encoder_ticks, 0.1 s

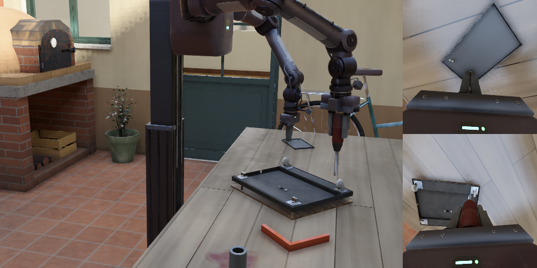R joints 98 34 -123 81 -61 9 80, 549 -234 987, 2 -1 -100, 85 -53 3, 35. L joints 62 64 -119 82 -36 -6 -91, 344 425 776, -2 2 -100, -36 -93 -1, 2. Torso joints 876. Base. Camera 518 -1747 1367, -26 93 -26, 96 27 1
3158,2440,644,2973,1351,2149,2954,35,2753,2771,689,2985,1643,1975,1008,2,876,0,0,2048

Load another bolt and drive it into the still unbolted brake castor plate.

3162,2422,633,2983,1361,2177,2980,0,2771,2787,679,3019,1649,1962,1009,0,879,0,0,2048
